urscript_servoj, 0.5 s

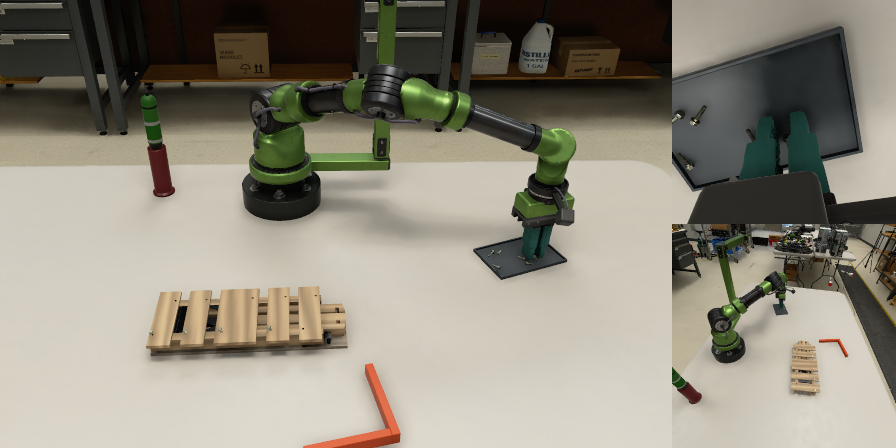R joints -38 65 53 70 -74 81 -125, 222 489 18, 0 0 -100, -24 97 0, 11. Camera 1177 86 723, -83 2 -56, 3 100 0
servoj([-0.6642, 1.1282, 0.9275, 1.2299, -1.2917, 1.4179, -2.1825])
rq_move(225)

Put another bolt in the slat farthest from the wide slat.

servoj([-0.6651, 1.1351, 0.9237, 1.2308, -1.2939, 1.4070, -2.1849])
rq_move(233)
